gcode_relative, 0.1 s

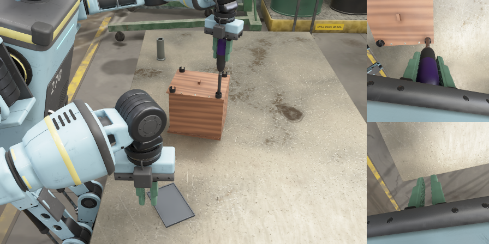R 402 -441 310, 0 0 -100, 100 0 0, 13. L 583 140 340, 0 0 -100, 89 -47 0, 30. Base. Camera 485 -937 881, -2 80 -60, 100 2 0

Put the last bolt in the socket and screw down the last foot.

T2 G91 G1 X-0.1 Y-0.3 Z-0.8 A0.0 B0.0 C0.0 S0.3
